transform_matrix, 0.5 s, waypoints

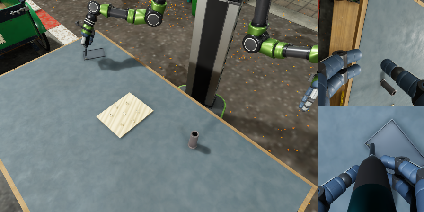R 322 -694 132, 5 -31 -95, -99 -11 -2, 21, tips 0 -20 144, 12 20 146, -12 17 146. L 400 541 258, 54 -8 -84, 82 -16 55, 26, tips 0 22 146, 12 -21 147, -12 -21 147. Base. Camera 1194 251 992, -56 -28 -78, -44 90 0
right matrix: 0.095 -0.994 0.051 0.322 -0.943 -0.106 -0.314 -0.694 0.318 -0.018 -0.948 0.132; gripper: 0.021; thumb: 0.000 -0.020 0.144; index: 0.012 0.020 0.146; middle: -0.012 0.017 0.146
left matrix: 0.173 0.822 0.542 0.400 0.985 -0.155 -0.080 0.541 0.019 0.548 -0.836 0.258; gripper: 0.026; thumb: 0.000 0.022 0.146; index: 0.012 -0.021 0.147; middle: -0.012 -0.021 0.147
base: 0.000 0.000 0.000

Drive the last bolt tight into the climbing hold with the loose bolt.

right matrix: 0.616 -0.722 0.315 0.282 -0.461 -0.654 -0.600 -0.658 0.639 0.224 -0.735 0.112; gripper: 0.007; thumb: 0.000 -0.002 0.137; index: 0.012 0.001 0.138; middle: -0.012 0.001 0.140
left matrix: 0.173 0.822 0.542 0.400 0.985 -0.154 -0.081 0.541 0.017 0.548 -0.836 0.258; gripper: 0.025; thumb: 0.000 0.021 0.146; index: 0.012 -0.020 0.147
base: 0.000 -0.001 0.000
